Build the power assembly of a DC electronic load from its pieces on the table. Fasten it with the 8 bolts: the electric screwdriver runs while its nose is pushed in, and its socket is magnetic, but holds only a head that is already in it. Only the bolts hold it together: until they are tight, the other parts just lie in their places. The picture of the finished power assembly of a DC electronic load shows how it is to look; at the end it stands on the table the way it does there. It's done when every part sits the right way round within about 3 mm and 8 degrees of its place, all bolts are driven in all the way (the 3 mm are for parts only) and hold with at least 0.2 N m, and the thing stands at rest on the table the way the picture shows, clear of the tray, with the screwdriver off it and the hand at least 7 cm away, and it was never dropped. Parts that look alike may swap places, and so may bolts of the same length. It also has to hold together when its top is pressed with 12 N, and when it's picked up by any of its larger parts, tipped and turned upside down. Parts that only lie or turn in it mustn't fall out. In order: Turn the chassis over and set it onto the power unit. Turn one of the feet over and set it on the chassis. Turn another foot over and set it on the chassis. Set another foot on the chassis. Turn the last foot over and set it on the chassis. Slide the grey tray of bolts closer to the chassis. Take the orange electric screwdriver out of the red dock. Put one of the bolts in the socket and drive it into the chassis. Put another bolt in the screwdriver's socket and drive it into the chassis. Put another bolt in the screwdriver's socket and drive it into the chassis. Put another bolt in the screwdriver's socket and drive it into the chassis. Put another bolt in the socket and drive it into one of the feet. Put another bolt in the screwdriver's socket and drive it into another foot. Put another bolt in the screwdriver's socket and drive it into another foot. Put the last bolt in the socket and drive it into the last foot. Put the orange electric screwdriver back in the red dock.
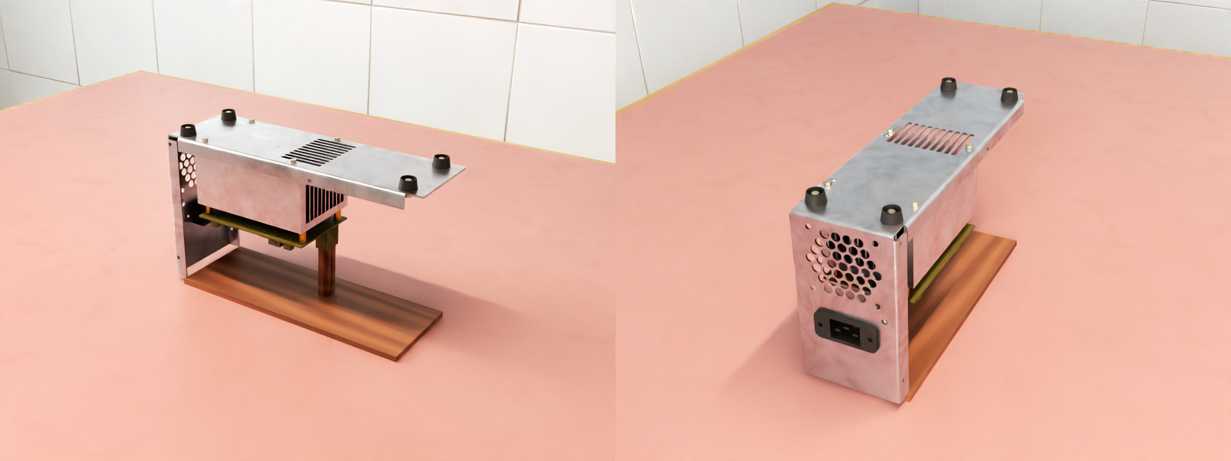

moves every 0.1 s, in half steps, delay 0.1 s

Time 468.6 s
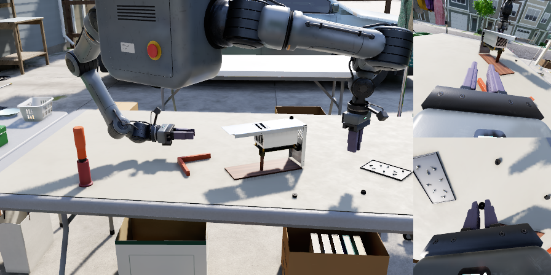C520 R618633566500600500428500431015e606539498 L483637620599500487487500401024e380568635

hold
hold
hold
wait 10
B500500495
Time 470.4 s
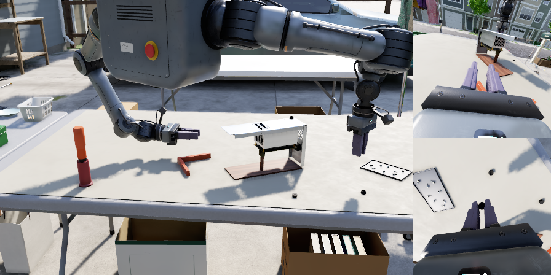C520 R620633554500600500423500436015e604539491 L490637619598500479479500402024e386568640

B499501441
B499500447
B499500458
B499500475
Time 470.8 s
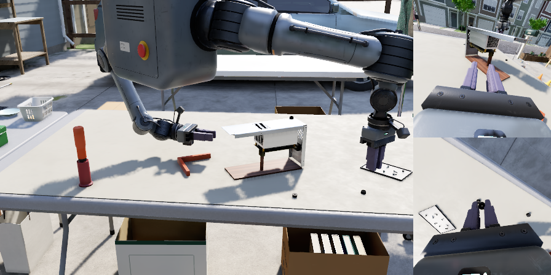C520 R621633527500600500413500450015e594539467 L504637613593500463463500407024e406568652

hold
hold
hold
hold
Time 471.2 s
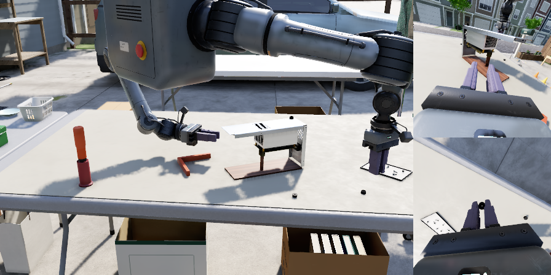C520 R621633523500600500412500453015e591539462 L506637612592501460460500408024e411568655

hold
hold
hold
hold
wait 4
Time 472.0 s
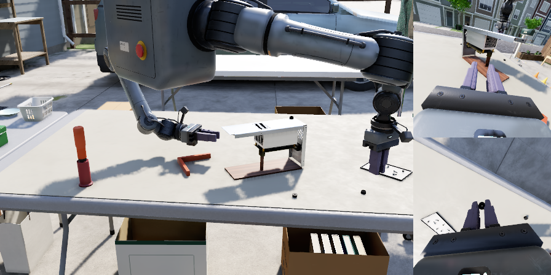C520 R621633523500600500412500453015e591539462 L506637612592500460460500408024e411568655

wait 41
L500498500
R492496508504500501500 L503490503500502500500
R482490520507500504500 L507478506500506500500
R468484535513498507500 L512460511500512500500
R456480551520498511500 L516442519500516500500
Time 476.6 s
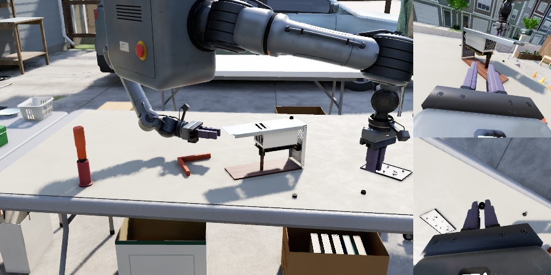C520 R618632526498600504412500452015e591539461 L507634613591501457457500409024e410565656

R444472564525498515500 L523426524500520500500
R434464570527496515500 L527418523500524500503
R430462573529496516500 L529412524500524500500
R428464572530496518500 L529412524500524500500
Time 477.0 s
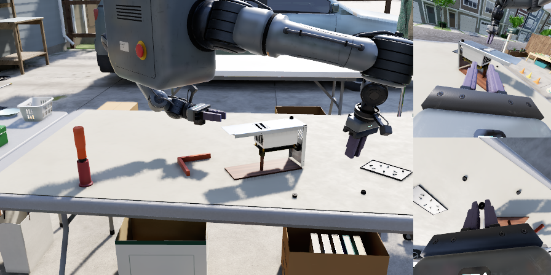C520 R605625541487597522413500450015e590540459 L512617618583500444444500417024e409553661

R428464572530496520500 L529410524500526500500
R431462575530498518500e497504497 L529408524500526500503
R432462578530498518500 L528410526500524500495
R432462578530496518500 L526418521500522500500
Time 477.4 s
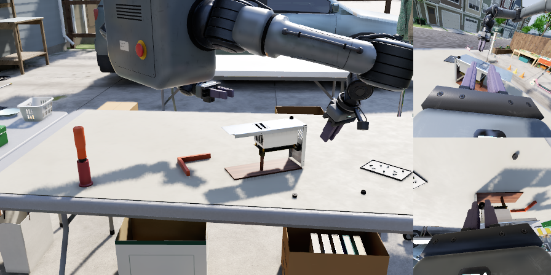C520 R589617557474587543414500448015e589541457 L518597624571501429429500429027e408543664

R431464575530496518500 L525434508500518500500
R432460573530498520500 L525448498501514498506
R432460571530496520500 L522468487501510498500
R432462571530496518500e502524517 L519484482500506500500
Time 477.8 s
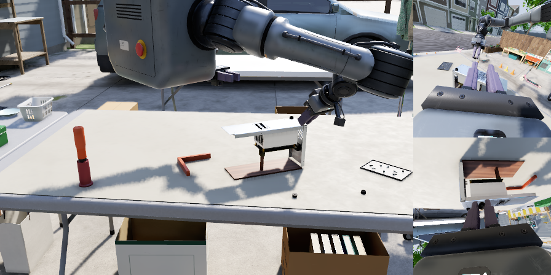C520 R574608573461570560416499446015e588545459 L524583625561501421421501439022e411539666

R430464573528498518500 L515494483e513502505
R429462575528498520500 L509498488
R432460573528498520500 L505498495
R434462570528496520500
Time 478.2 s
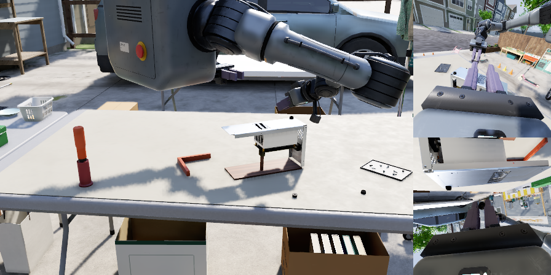C520 R559600590451550572417499444015e589552464 L527582622559501420420500441022e414539667

R433460567528496520500
R433458567530498520500
R431458567530498520500
R432460565528498520500e480546553
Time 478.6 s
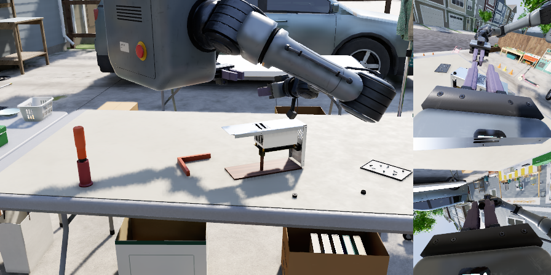C520 R543591605443525578419499441015e586562473 L527582622560501420420500440022e415539667

R441462561525498517500
R454468552521498516500
R466478537513498512500
R478486523509500506500
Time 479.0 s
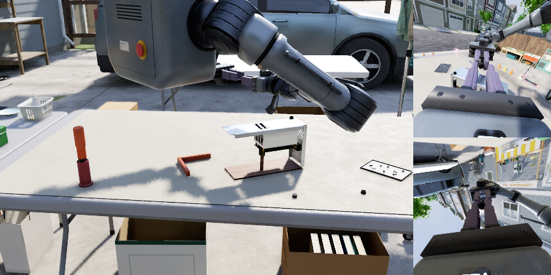C520 R531583618440504580420499440015e582572485 L527582622560501420420500440022e415539668

R489492510505500503500
R497498503
hold
hold
hold
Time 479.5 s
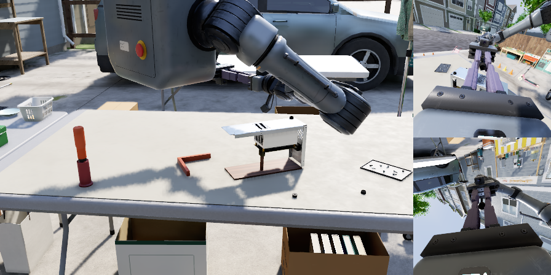C520 R529582620439500580420499439015e580575488 L527582622560501420420500440022e415539668

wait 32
L501500496
L502500492
L504500493
L504500493
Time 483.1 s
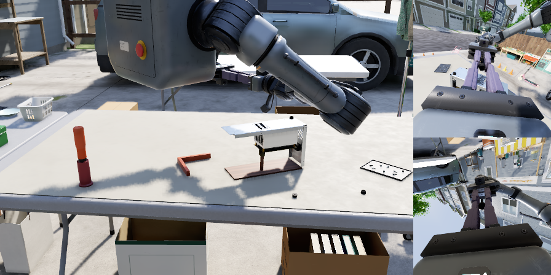C520 R529582620439500580420499439015e580575488 L527582621560501420420500440022e415539668

L503500495
L503500497
L502500499
hold
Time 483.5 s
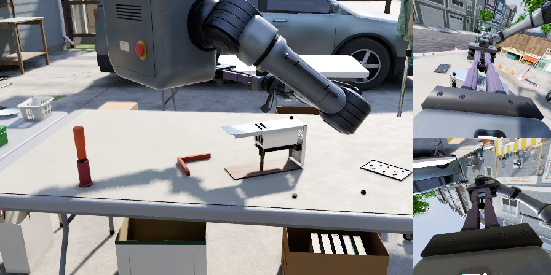C520 R529582620439500580420499439015e580575488 L528582620560501420420500440022e416539668

L501500498500500500478
hold
hold
L500500500
hold
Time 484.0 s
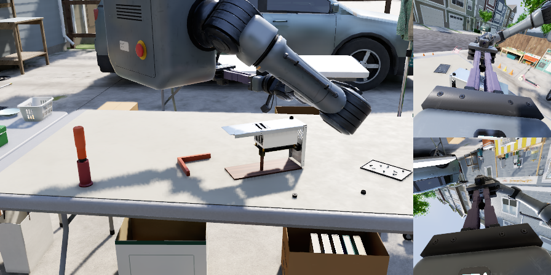C520 R529582620439500580420499439015e580575488 L528582620560501420420500440015e416539668

hold
hold
hold
hold
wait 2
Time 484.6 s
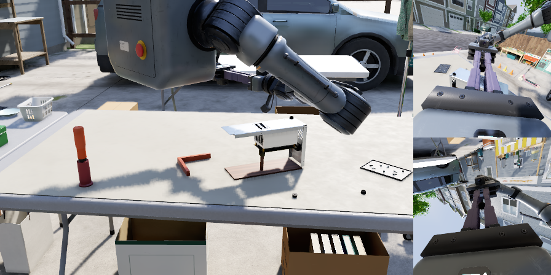C520 R529582620440500580420499440015e580575488 L528582620560501420420500440014e416539668

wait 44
R500500500500500500515
R500500500500500500509
hold
hold
hold
hold
R501500498
R504498493 L497502503
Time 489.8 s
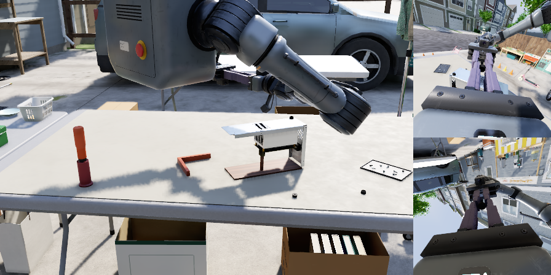C520 R529582620440500580420499440024e580575488 L528582620560501420420500440014e416539668

R510500486 L493506502505500503500
R516502477499500498500 L489512495512500509500
R522504471495502497500 L489518487520500518500
R527510468487504493500 L488526474531500524500
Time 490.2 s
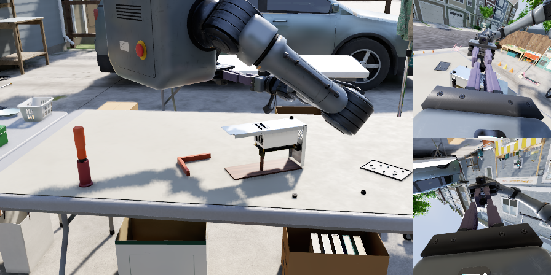C520 R531582617440501580420500440024e581573485 L527583620560506420420500440014e414538668

R529518468481504487500 L487534464540500529500
R528522472474506481500 L486538459543500532500
R527526474469508477500 L486538457545500534500
R529528475467510477500 L485536455545500534500
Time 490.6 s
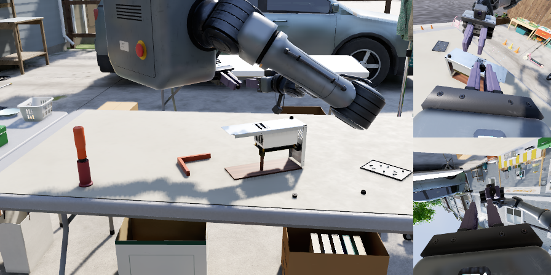C520 R537585610444518581418499443024e584567478 L524590612555539426420500440014e414532668

R529528475464510478500e526454503 L484536457545500534500
R527528474462508478500 L484536459547502535500e593480516
R529528475462508478500e522458520 L485532461547502535500
R529526475462508478500 L485532461545500534500e648468503
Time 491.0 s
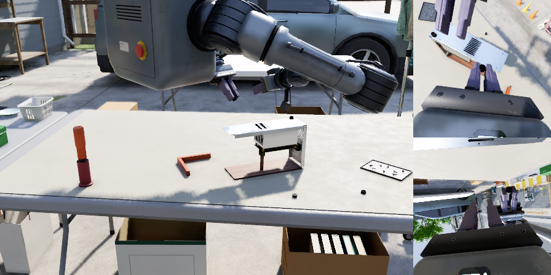C520 R543591604455548575414499449024e589557478 L520598603539575446420499440014e427529671

R528528470462510480500 L481534460545500534500
R530520471462510480500 L483528463545500534500
R531526467461508482500 L484532465543500532500
R531524469461508482500 L485532469536500528500e660462424
